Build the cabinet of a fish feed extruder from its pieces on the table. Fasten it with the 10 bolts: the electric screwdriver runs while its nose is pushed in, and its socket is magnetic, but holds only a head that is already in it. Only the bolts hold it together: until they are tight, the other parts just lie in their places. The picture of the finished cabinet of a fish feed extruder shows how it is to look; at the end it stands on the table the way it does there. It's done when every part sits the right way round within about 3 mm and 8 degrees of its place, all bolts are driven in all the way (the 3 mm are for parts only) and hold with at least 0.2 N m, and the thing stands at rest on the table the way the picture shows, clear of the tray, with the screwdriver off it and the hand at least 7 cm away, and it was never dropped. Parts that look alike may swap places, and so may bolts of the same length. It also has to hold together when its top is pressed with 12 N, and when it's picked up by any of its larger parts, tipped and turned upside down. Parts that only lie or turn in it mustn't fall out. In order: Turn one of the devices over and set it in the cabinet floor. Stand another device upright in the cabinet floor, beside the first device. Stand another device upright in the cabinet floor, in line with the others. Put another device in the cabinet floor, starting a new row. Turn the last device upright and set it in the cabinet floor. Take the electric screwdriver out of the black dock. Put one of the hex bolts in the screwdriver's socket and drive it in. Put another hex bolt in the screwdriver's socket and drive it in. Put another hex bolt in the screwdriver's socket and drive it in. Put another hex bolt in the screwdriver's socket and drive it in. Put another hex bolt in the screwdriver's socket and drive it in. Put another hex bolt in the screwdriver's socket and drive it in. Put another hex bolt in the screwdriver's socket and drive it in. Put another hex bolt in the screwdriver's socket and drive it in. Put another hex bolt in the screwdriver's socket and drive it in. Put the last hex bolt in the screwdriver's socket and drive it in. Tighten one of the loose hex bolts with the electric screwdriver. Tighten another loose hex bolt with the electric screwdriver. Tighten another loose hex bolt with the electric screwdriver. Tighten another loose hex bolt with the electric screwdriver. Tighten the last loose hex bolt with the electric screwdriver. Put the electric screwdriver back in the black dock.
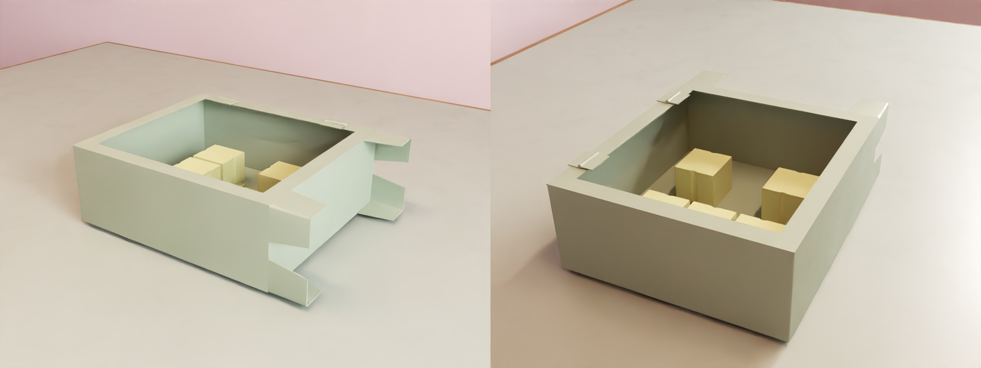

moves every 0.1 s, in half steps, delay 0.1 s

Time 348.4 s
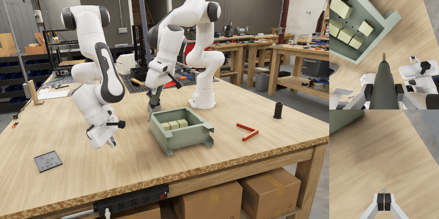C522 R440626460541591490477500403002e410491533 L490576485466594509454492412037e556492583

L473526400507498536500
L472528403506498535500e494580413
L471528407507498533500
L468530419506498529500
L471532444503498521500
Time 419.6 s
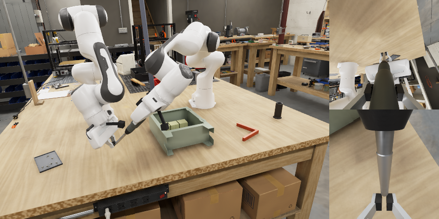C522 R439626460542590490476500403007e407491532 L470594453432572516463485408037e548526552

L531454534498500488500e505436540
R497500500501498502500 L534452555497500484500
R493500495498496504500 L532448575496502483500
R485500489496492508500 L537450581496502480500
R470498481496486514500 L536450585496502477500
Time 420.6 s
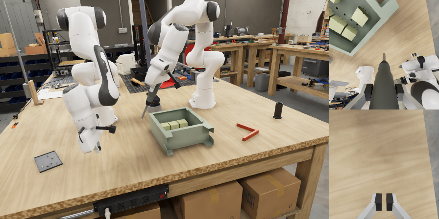C522 R422626450521598494506493400007e406492530 L488571488459591509459490409037e555490586

R394500477495456522500 L538478591495500475500
R393502488496456514500 L539486595495500475500
R393502501496456511500 L539490598496500474500
R394502511496458508500 L538492597496502474500
R396502520495460507500 L536498598496502474500
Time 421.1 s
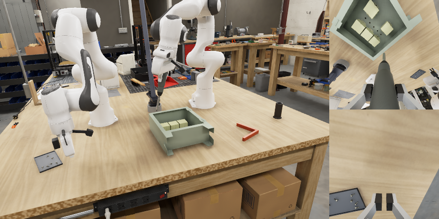C522 R395626446507600496548494412007e400493527 L498567513480598504458495409037e562482609

R397504527495460507500e472496508 L536508595496500474500
R401504535495460507500 L532522583496500477500
R404504545495460507500 L529536565497502481500
R411504560495460510500 L517556538498502488500
R423504570495460510500 L506568513
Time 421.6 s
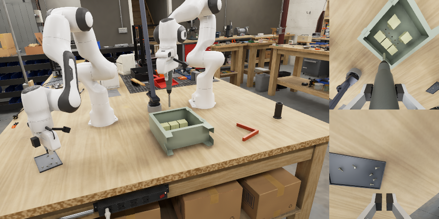C522 R368627455503600494578494437007e391492529 L506572534499600500457499410037e568481628

R433508575495462510500 L501568502502500499500
R440514572496466511500 L500556500
R456526556498476510500 L500538500
R473532536500486506500 L501524502
R489530518500494503500 L502508499
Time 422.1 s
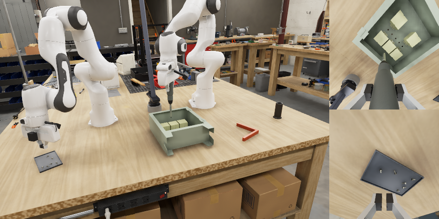C522 R353631472497599490593499464007e384490535 L507587535500600500456500410037e565481623

R495522507
R500512500500500500500 L500498500
hold
hold
R500500500
hold
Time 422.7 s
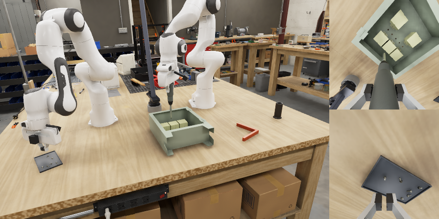C522 R352635474496599489594500465007e381493531 L507588535500600500456500410037e565481622

hold
hold
hold
hold
hold
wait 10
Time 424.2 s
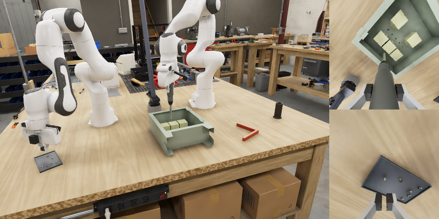C522 R352635474496599489594500465007e381493531 L507588535500600500456500410037e565481622

hold
hold
hold
hold
hold
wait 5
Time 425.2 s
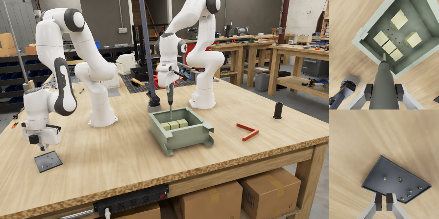C522 R352635474496599489594500465007e381493531 L507588535500600500456500410037e565481622

hold
hold
hold
hold
hold
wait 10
